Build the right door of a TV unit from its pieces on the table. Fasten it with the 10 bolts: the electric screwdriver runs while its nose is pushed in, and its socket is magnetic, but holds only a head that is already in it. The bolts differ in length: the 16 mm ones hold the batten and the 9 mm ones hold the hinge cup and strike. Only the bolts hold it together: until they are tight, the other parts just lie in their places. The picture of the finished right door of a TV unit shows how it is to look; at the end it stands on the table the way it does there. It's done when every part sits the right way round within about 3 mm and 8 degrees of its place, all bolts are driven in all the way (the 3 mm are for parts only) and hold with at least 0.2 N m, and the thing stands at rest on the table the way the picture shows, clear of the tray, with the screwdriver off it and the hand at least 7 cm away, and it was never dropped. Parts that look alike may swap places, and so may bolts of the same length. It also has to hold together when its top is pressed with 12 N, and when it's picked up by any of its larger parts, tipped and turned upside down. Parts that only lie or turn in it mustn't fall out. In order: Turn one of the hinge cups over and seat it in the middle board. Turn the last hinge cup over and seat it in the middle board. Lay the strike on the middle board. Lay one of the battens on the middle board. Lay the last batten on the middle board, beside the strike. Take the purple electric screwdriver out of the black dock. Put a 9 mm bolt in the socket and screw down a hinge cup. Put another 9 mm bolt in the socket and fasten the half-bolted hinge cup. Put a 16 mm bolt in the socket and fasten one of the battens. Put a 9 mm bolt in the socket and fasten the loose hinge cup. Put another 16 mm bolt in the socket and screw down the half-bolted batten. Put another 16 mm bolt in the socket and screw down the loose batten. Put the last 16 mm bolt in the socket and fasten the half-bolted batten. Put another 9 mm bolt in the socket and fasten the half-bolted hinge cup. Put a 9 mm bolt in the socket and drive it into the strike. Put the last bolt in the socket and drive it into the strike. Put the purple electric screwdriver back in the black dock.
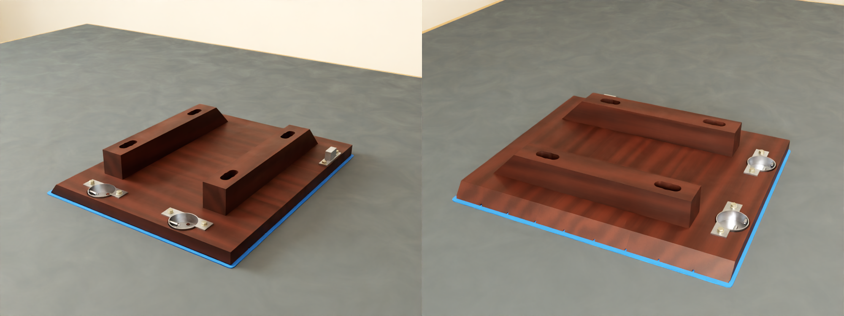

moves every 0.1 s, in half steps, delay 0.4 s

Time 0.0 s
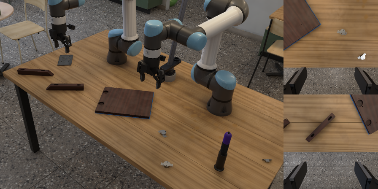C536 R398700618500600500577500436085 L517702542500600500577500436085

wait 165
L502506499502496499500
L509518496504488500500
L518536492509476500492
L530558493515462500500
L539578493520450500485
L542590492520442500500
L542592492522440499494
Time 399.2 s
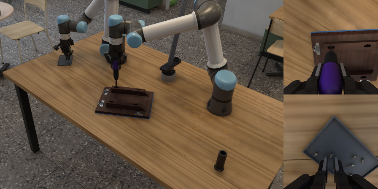C536 R377771720500600501426499567014 L470731627500600499599500483031

R500506500
R500506500
R498506501
R498506501
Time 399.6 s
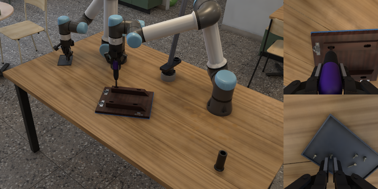C536 R378773720500600501432499574008 L470731627500600499599500483031

hold
R500502500
hold
R500502500500500500492
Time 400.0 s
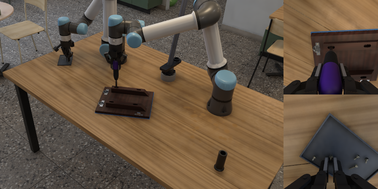C536 R378774720500600501432499574008 L470731627500600499599500483031

hold
hold
hold
hold
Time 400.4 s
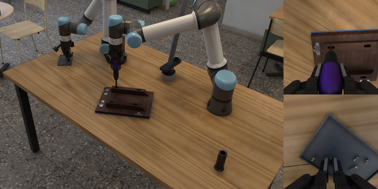C536 R377774720500600501432499574008 L470731627500600499599500483031

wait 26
R500500500 L500510500
R500496500 L502506499
R501490497498498501500 L502498499
R504484489496490500500 L500484500
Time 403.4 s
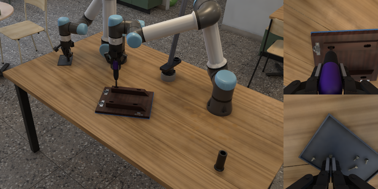C536 R377774720500600501432499574002 L470731627500600499599500483031

R508482479492480497500 L498470501
R513480461489466494500 L495450504499500503500
R516482449484454494500 L484444509502500508500
R517484442482446495500 L467456519504500518500
R517486437480442494500 L450472530504500529500
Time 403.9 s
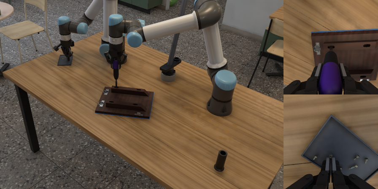C536 R378773719500600499430500572002 L470730627499600499599500483031

R517488437477440493500 L435490536507500539500
R517488437476440491500 L423504544508500547500
R520488438479440492500 L415512550508500551500
R522488437479438492500 L412514553506500552500
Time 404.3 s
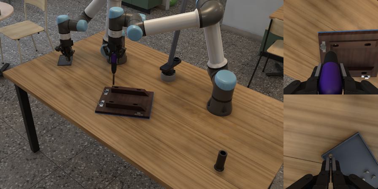C536 R381769709505599490411509545002 L467720629492600500598507483031

R523486435477438493500 L419512548507500549500
R521486435477440493500 L435508541508500542500
R520486438477440493500 L453504528506500532500
R520484438479440492500 L471502518503500521500
